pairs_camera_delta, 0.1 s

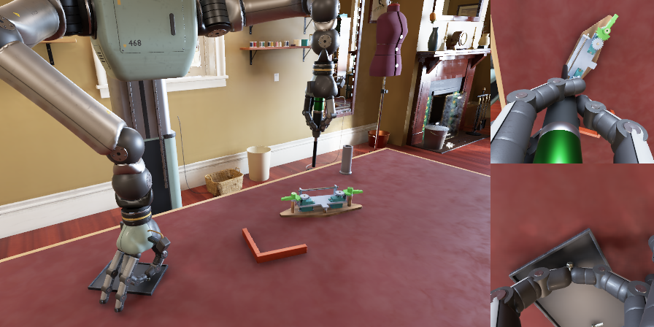R -223 261 710, 4 97 26, -57 23 -79, 0, tips 0 -9 127, 23 84 142, 0 5 129, -23 88 140. L 221 -113 943, 2 94 35, 55 28 -79, 22, tips 0 10 144, 23 4 140, 0 -30 148, -23 3 140. Base. Camera 1256, -2 -94 -35

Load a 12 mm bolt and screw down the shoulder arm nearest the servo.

R: position x=+0 y=-16 z=-6 rotation rx=+0.0 ry=+0.1 rz=-0.1 thumb thumb_x=+0 thumb_y=+6 thumb_z=-3 index index_x=+0 index_y=-3 index_z=+2 middle middle_x=+0 middle_y=-11 middle_z=-7 ring ring_x=+0 ring_y=-6 ring_z=+3 | L: position x=+0 y=-1 z=+0 grip=-14 thumb thumb_x=+0 thumb_y=-23 thumb_z=-12 index index_x=+0 index_y=-1 index_z=+0 middle middle_x=+0 middle_y=+36 middle_z=-13 ring ring_x=+0 ring_y=+0 ring_z=+0 | base forward=+0 left=+0 turn_left=+0.0
